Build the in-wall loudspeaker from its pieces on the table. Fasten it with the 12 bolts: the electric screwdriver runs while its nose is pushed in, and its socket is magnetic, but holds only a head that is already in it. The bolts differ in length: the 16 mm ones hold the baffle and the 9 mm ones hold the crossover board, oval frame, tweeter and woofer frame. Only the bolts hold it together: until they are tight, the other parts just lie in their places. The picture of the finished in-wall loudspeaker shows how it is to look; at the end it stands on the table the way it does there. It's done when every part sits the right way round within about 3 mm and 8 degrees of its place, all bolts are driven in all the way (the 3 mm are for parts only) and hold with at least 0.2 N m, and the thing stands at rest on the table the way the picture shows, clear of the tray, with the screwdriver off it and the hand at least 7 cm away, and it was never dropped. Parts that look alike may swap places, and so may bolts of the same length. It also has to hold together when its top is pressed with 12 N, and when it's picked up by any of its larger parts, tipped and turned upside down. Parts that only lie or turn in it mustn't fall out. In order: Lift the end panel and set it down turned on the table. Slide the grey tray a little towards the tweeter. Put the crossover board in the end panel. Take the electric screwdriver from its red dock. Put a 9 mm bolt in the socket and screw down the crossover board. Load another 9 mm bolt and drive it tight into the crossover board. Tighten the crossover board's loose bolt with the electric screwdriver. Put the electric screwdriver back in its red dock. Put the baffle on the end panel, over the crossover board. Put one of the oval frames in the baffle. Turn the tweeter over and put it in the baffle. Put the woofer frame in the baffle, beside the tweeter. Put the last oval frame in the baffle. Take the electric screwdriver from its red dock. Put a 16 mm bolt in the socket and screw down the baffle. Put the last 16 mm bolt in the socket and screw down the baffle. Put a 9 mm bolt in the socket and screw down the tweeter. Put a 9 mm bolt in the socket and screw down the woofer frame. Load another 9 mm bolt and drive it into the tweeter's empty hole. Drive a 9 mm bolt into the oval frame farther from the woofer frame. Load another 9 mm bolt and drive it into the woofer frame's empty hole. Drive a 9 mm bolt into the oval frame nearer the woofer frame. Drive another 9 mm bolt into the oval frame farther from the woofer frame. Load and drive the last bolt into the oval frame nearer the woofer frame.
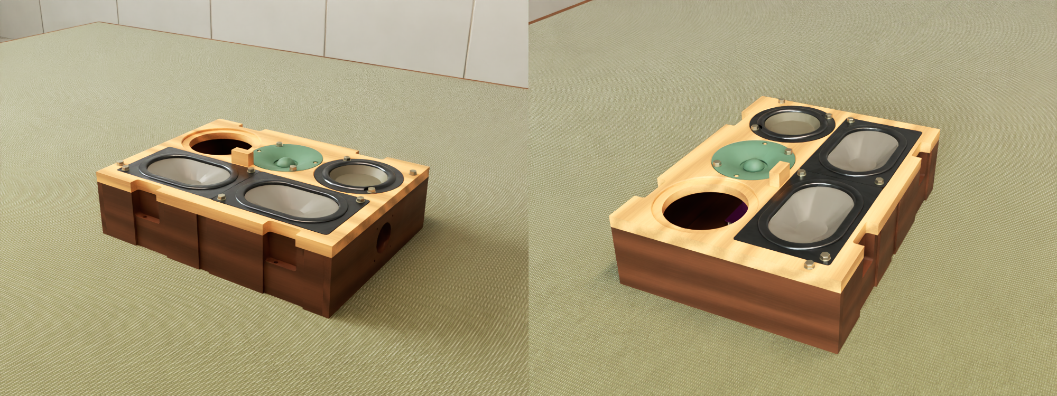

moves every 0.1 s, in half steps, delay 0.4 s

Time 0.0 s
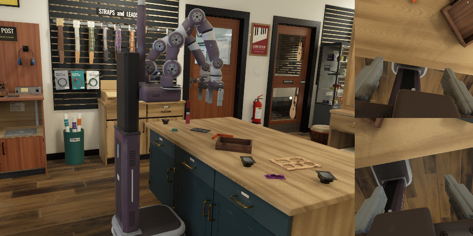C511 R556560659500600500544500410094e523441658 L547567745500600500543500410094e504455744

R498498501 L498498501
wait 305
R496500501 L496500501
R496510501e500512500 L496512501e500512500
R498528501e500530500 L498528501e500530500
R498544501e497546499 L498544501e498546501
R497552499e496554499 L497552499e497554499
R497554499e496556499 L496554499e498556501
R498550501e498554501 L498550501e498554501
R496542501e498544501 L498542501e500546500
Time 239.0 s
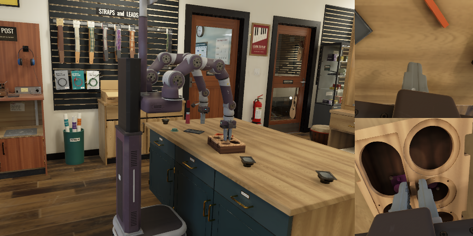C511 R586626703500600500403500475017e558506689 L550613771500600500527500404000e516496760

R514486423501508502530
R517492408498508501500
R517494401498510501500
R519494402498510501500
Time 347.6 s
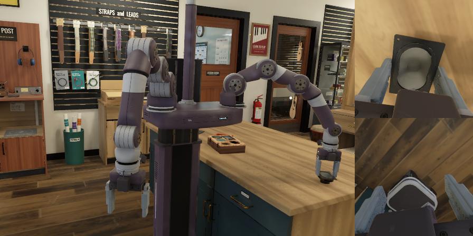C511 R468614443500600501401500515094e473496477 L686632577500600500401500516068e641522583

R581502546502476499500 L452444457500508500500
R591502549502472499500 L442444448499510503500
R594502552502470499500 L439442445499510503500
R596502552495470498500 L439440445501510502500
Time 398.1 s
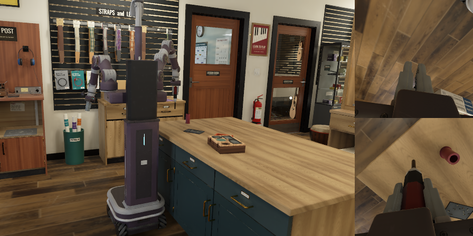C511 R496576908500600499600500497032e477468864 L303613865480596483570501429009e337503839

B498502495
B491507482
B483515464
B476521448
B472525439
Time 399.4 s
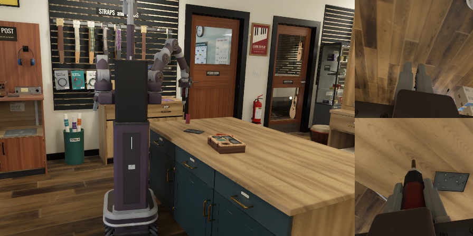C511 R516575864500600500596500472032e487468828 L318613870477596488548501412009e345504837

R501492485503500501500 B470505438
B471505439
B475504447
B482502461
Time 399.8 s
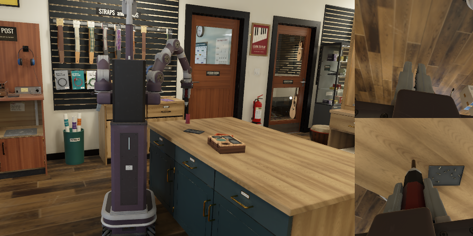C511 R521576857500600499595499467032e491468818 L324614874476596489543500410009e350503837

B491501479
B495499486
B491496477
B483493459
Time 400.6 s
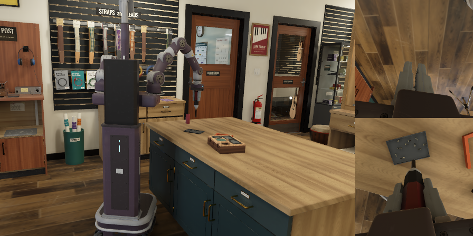C511 R540576810500600499583500445032e502468782 L354614876474596495519500402009e369503834

B486495464
B494497482
B496496486
B494491474
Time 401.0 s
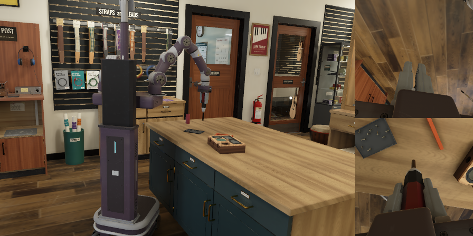C511 R553576776499600500573501432032e509468757 L379612872473596500503501400009e387503830

B490485456
B486480444
R502498489 B484478438
B485479441
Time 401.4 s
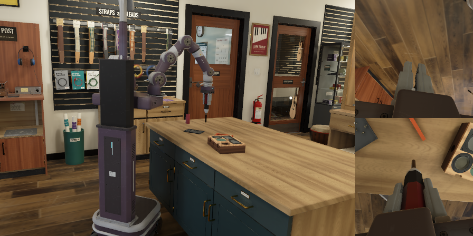C511 R555576763500600500568500427032e511468745 L389613870474596502496501400009e395503828

B488483450
B492488466
B497494484
B500494485
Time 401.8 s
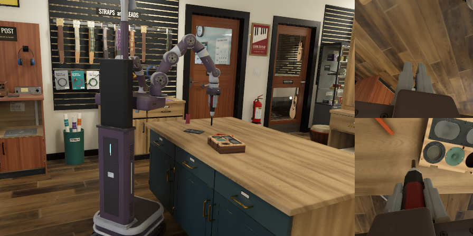C511 R564576733499600500556500417032e517467723 L417613865474596506480501402009e415503822

B500488472
B499480455
B498474443
B498471438
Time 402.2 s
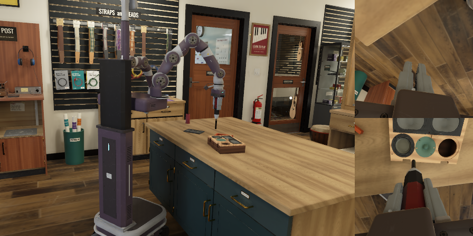C511 R567576712499600500547501412032e520467708 L434613859475596509470501405009e428504817

B498472441
B499478453
B500486469
B501494484
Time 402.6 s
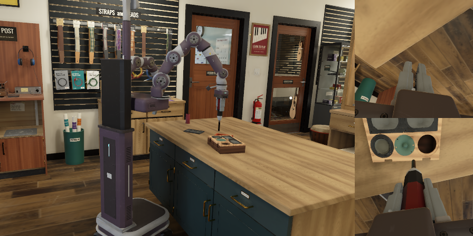C511 R571576692500600500536500407032e524468692 L456613853476596511459501409009e445503811

B504493484
B510486471
B516477454
B520471442
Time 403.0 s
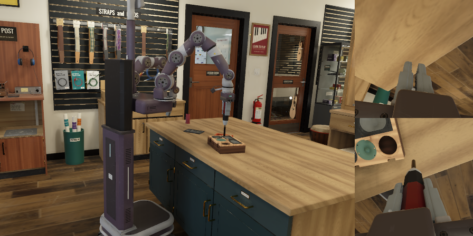C511 R574576666499600501524501403032e527467673 L482613841477596515447501415009e466503802

B521469438
B520471441
B516478453
B510486471
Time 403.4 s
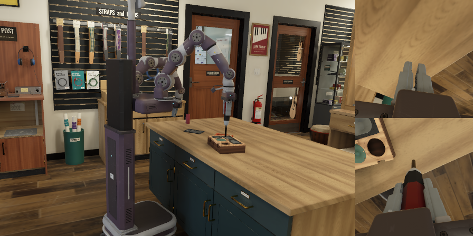C511 R575575654500600500515500401032e530468664 L499613836480597516440501420009e480503797

hold
hold
hold
hold
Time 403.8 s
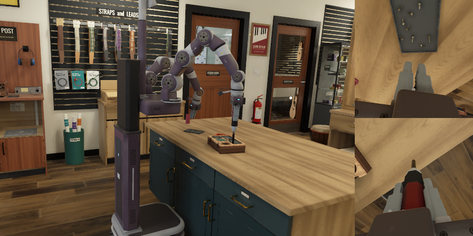C511 R580577626499600501498501400032e536467645 L535613819482596520428501431009e508503785

hold
hold
hold
hold
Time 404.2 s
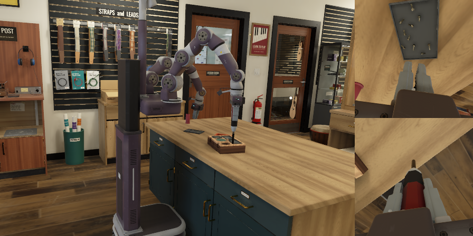C511 R579576624500600500497500400032e536467643 L537613817483596520426501432009e511503783

hold
hold
hold
hold
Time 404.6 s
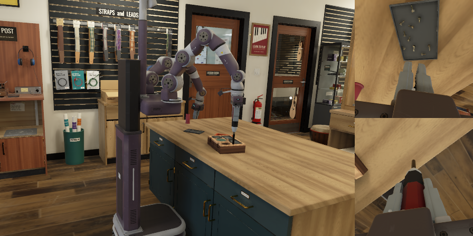C511 R580576624499600500497500400032e536468643 L538613817482596520426501432009e511503783

hold
hold
hold
hold
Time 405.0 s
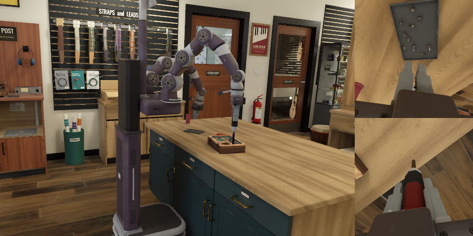C511 R580576624500600500497500400032e536468643 L538613817483596520426501432009e511503783

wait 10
R498496505 L496500501
R493494523500494500500 L493512504499498498500
R490492546500486500500 L489526510497496497500
R488490570500480500500 L484542516495494498500
R487490587500476500500 L480552522494494496500
R486490596500472500500 L478558522496492495500
R486490600502468499500 L475560521496492495500
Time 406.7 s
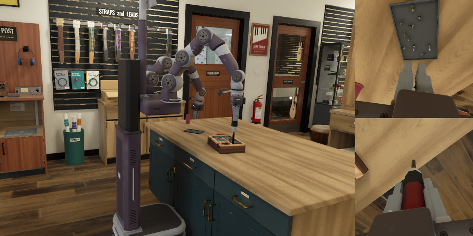C511 R580576624500600500497500400032e536467644 L538613817483596520426501432009e511504784

R486490602502466499500 L479554518496492495500
R487490604502466499500 L482546517498494494500
R485490604503466501500 L486534513498496494500
R486490602503464501500 L489522510
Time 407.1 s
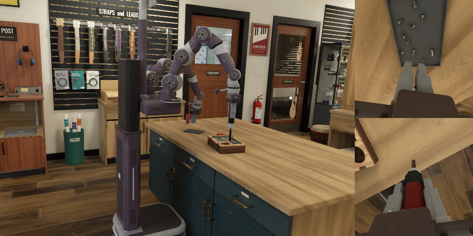C511 R577575642499600499515499401032e534464653 L534625821484598515430500428009e511512789

R486490602502462499500 L495510504499498498500
R487490604502462499500
R487490604502464499500 L497498499
R487492604502466499500
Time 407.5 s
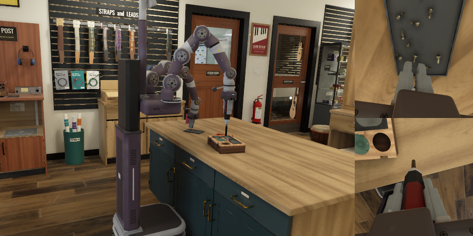C511 R576574661500600499535499406032e531462663 L531634824486598512433500426009e509520794

R487490604502466499500
R486490602503466501500
R486492602503468501500
R487490604502470499500
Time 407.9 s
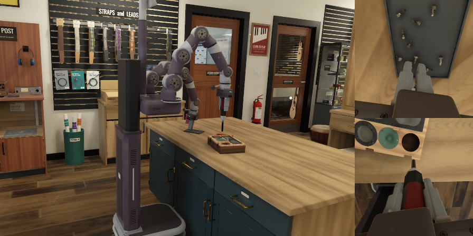C511 R573572685500600499561499421031e529462673 L530637825487598511434500425009e509521795

R487490599502472499500
R487490593502474499500
R491492579502478499500
R493492566502484499500
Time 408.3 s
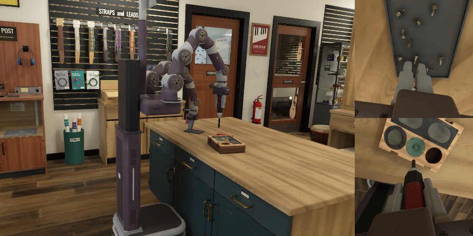C511 R570571707500600499578500438032e529464683 L530637825487598511434500425009e509521795

R493492549502488499500
R495494534502492499500
R497496516
hold
